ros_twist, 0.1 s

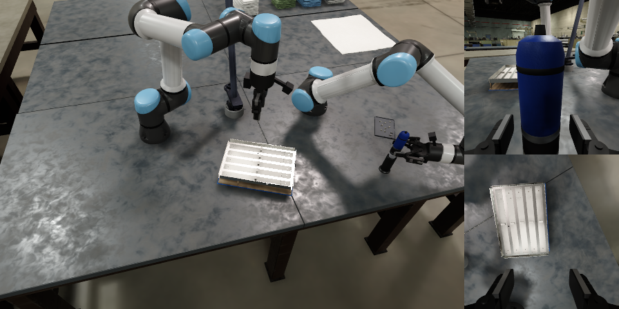R 480 -41 421, -2 -1 -100, 87 -50 -1, 62. L 544 559 141, -49 -87 -10, -87 49 0, 62. Camera 1227 -321 1076, -65 16 -74, 24 97 0

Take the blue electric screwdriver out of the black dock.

right_twist: {linear: {x: 0.000, y: 0.000, z: 0.000}, angular: {x: 0.00, y: 0.00, z: 0.00}}
right_gripper: {position: 0.062}
left_twist: {linear: {x: -0.010, y: -0.014, z: 0.000}, angular: {x: 0.00, y: 0.00, z: 0.00}}
left_gripper: {position: 0.062}
